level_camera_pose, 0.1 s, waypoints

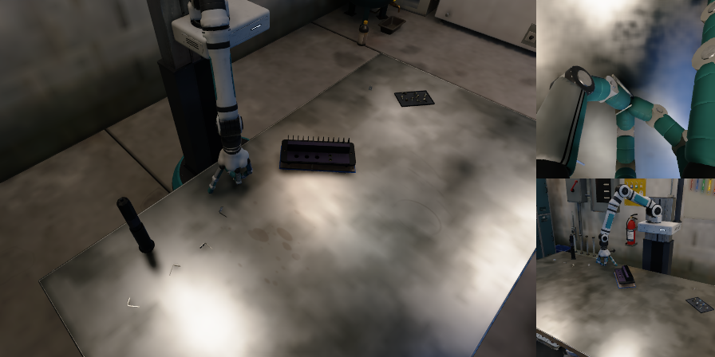R -125 961 818, 0 100 0, 80 0 -60, 0, tips 0 -7 132, 100 -32 140, 5 6 133, -5 6 133, -98 -32 141. Base. Camera 973, -1 76 65, 100 1 0
R469740454500600500580500440000t500500500i500500500m500500500r500500500l500500500 B500500500

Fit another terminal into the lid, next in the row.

R469738454t500504497i501500500m497497497r504496496l505501502
